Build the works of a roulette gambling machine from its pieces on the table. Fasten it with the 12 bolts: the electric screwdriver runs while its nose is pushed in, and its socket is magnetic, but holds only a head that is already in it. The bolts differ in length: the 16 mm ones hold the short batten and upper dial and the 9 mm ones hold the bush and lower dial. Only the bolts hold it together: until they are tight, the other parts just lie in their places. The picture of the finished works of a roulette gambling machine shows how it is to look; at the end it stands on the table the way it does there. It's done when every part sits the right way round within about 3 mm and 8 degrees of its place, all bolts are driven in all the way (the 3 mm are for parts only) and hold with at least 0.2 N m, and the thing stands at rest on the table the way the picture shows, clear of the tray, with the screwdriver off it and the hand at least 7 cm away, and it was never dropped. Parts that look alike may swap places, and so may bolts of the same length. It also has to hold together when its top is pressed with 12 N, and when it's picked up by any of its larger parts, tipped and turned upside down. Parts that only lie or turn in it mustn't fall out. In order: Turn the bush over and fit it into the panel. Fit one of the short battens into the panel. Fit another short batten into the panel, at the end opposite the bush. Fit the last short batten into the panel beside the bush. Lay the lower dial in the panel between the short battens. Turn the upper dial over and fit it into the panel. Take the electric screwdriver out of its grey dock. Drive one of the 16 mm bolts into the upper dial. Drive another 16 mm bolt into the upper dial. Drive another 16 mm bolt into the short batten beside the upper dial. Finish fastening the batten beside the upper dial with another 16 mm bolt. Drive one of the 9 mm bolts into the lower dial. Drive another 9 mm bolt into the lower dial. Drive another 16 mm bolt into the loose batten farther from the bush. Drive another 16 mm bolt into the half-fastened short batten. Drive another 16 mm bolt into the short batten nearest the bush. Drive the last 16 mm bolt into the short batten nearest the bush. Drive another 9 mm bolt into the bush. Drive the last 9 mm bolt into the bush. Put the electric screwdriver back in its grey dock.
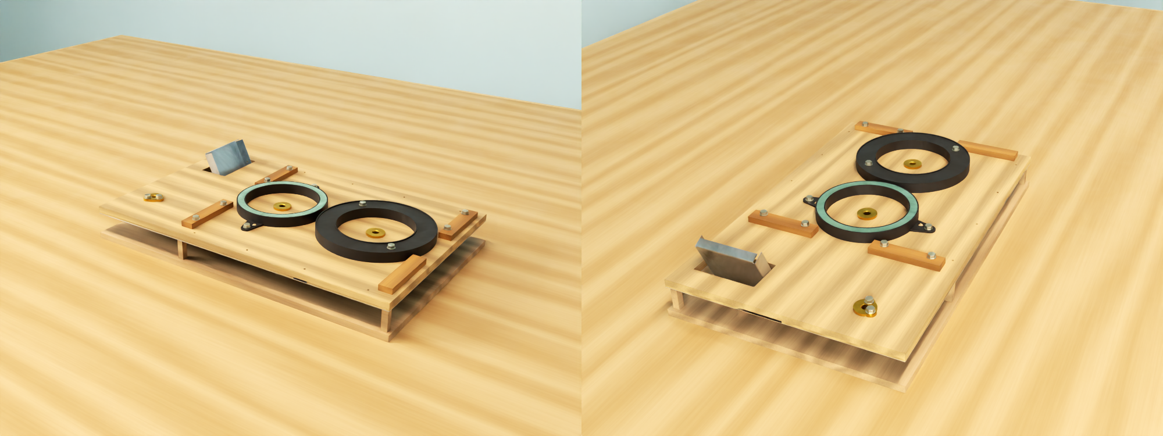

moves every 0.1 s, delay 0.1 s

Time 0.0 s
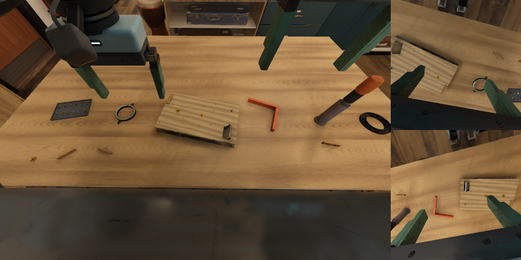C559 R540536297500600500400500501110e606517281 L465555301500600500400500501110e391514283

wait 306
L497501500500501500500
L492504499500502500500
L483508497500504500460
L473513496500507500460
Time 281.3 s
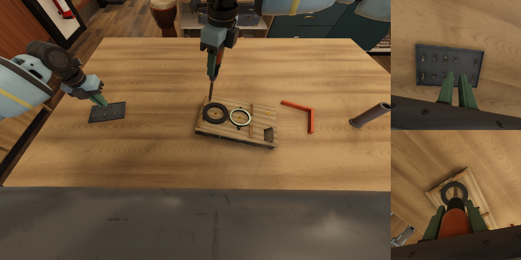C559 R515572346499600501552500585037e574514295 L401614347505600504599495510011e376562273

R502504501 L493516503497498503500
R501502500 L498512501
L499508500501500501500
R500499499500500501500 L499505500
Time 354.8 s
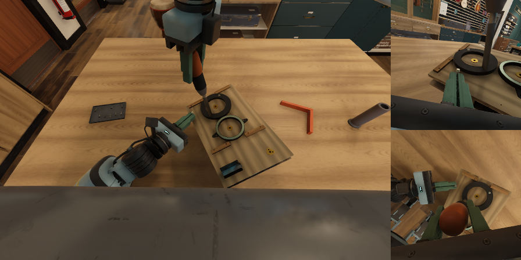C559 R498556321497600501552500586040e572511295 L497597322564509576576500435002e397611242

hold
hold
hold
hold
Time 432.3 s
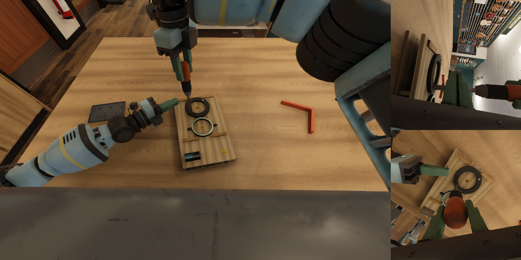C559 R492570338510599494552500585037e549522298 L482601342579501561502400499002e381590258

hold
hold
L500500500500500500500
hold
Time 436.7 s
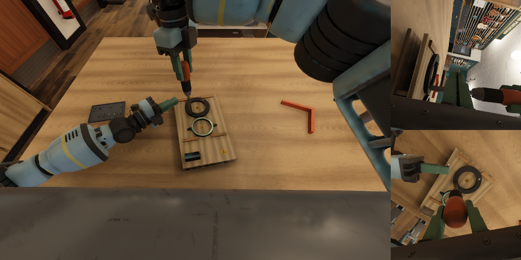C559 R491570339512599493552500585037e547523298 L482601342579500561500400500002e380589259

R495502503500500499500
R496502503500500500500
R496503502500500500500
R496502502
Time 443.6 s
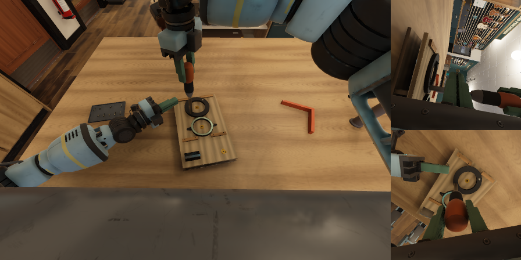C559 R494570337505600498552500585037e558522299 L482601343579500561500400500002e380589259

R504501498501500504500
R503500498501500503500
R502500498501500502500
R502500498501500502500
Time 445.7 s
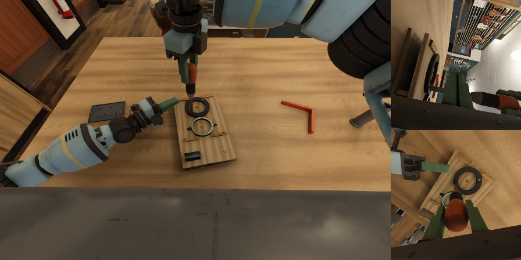C559 R495570336501600500552499585037e562522299 L482601342579500561500400500002e381589259

R501504499
R502506500
R502506500
R502506500
R502506499
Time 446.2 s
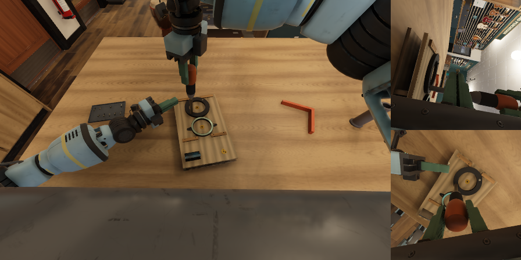C559 R495571336501600500551499586037e562523299 L482601342579500561500400500002e381589259

R501507499
hold
R502508500
R502508500
hold
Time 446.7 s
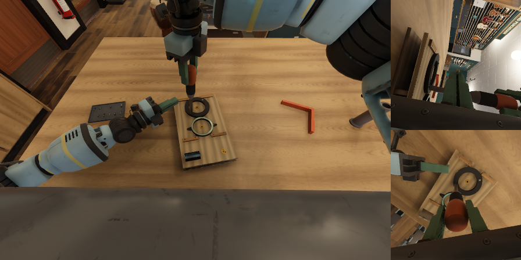C559 R495571336501600501552499585037e562523299 L482601342579500561500400500002e381589259

hold
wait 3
R502509499
hold
hold
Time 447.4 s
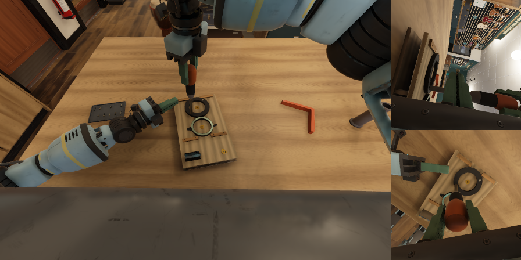C559 R495571336501600501552499585037e563523299 L482601342579500561500400500002e381589259

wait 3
Re504517503
hold
hold
R502508500
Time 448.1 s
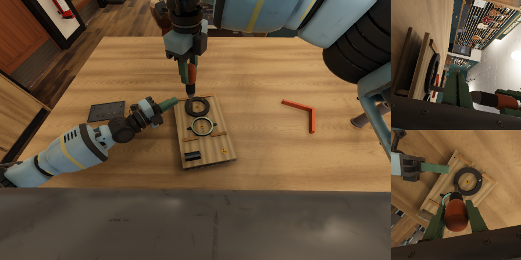C559 R496568341501600501553499585037e564522304 L483597347579500561500400500002e382587264

hold
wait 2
R502509499
hold
hold
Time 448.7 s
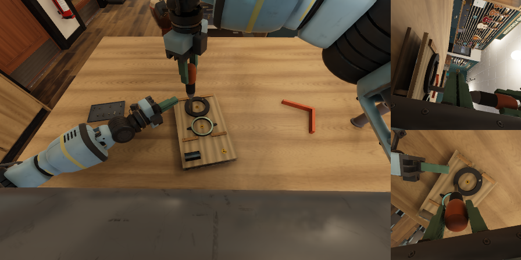C559 R496568341501600501553499585037e564522304 L483597347579500561500400500002e382587264

hold
hold
hold
hold
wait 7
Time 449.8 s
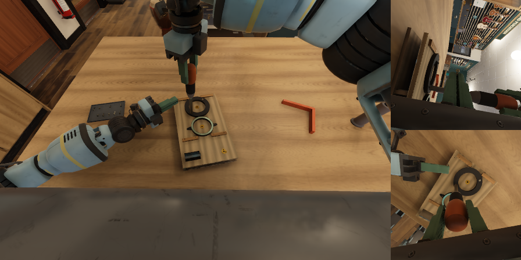C559 R496568341500600501553499585037e564522304 L483597347579500561500400500002e382587264

hold
hold
hold
hold
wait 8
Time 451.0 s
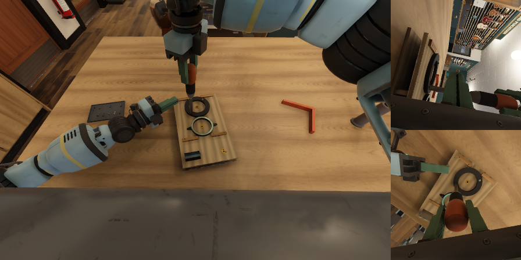C559 R496568341500600501553499585037e564522304 L483597347580500561500400500002e382587264

hold
hold
hold
hold
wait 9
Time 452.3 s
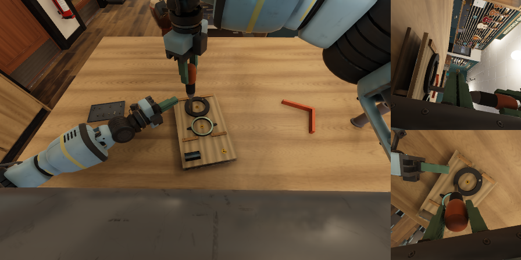C559 R496568341500600501553499585037e564522304 L483597347579500561500400500002e382587264

hold
hold
hold
hold
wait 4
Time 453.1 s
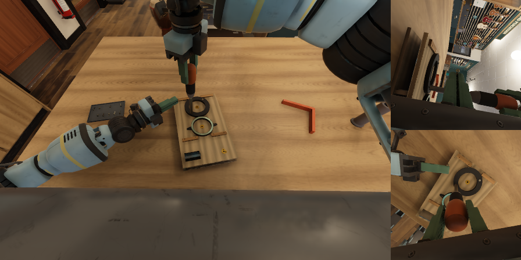C559 R496568341500600501553499585037e564522304 L483597347579500561500400500002e382587264

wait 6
R502508500
hold
R500507501498500500500
R499507501498500499500
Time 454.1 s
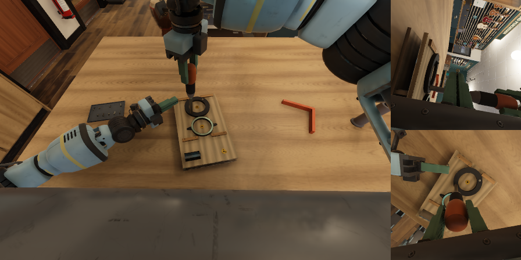C559 R496568341500600501553499585037e563522304 L483597347579500561500400500002e382587264

R499506501498500498500
R499505501498500498500
R499504502497500498500
R498503502497500498500
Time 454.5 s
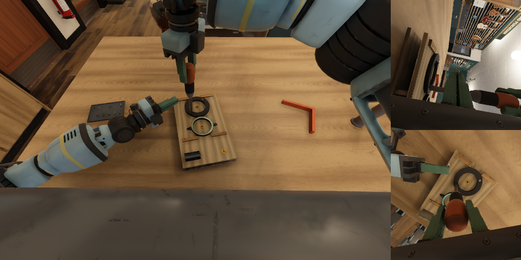C559 R495568342503600498553500585037e559522304 L483597347579500561500400500002e382587264

R498503502497500498500
R498503502497500498500
R498502502497500498500
R498502502498500498500
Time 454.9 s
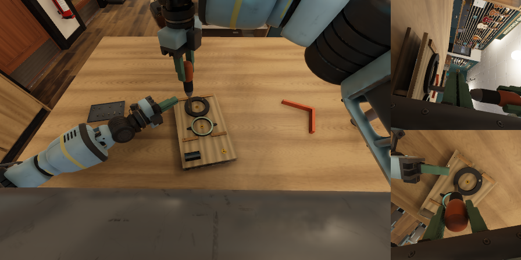C559 R494567343506600495553501585037e554522304 L483597347579500561500400500002e382587264

R499502501
R499502500498500499500
R500502500
hold
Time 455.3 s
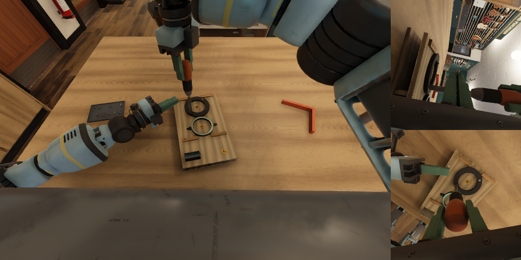C559 R493567344507600494553501585037e552522303 L483597347580500561500400500002e382587264

hold
hold
hold
hold
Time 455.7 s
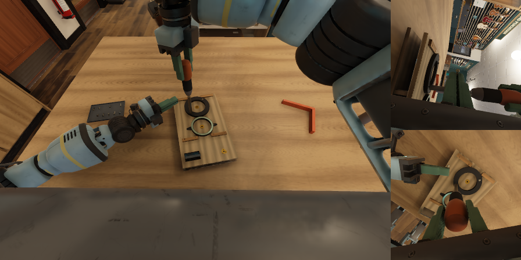C559 R493567344507600494553501585037e552522303 L483597347580500561500400500002e381587264

hold
hold
hold
hold
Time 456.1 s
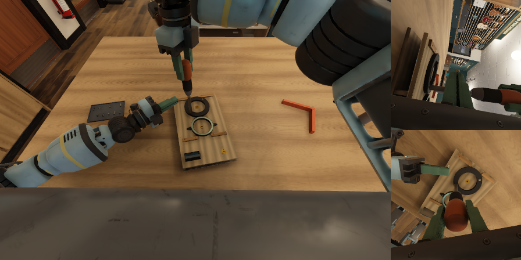C559 R493567344508600494553501585037e552522303 L483597347579500561500400500002e382587264

hold
hold
hold
hold
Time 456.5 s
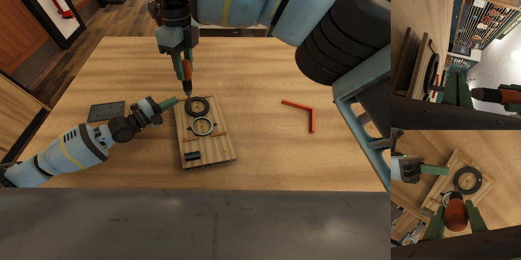C559 R493567344508599494553501585036e552522303 L483597347579500561500400500002e381587264

hold
hold
hold
hold
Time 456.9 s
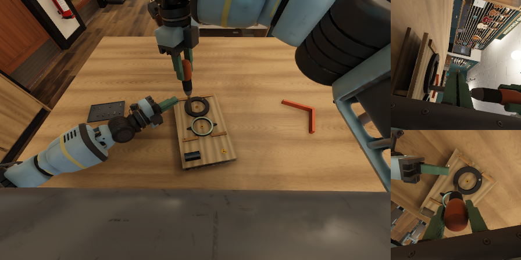C559 R493567344508599493553501585037e552522303 L483597347579500561500400500002e381587264

hold
hold
hold
hold
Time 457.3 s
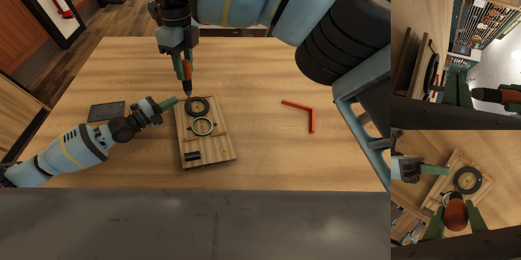C559 R494567344508599493553501585037e552522303 L483597347580500561500400500002e381587264

hold
hold
hold
hold
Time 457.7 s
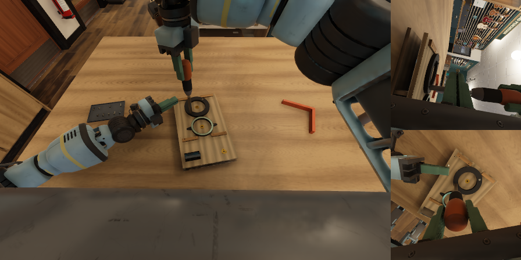C559 R493567344508599493553501585037e552522303 L483597347579500561500400500002e382587264

hold
hold
hold
hold
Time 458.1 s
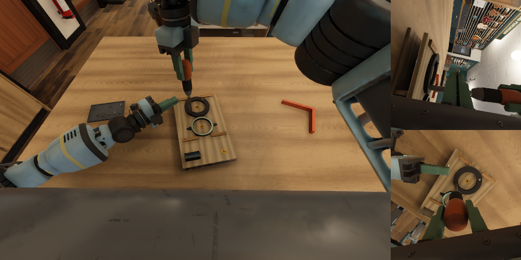C559 R494567344508599493553501585037e552522303 L483597347580500561500400500002e382587264

hold
hold
hold
hold
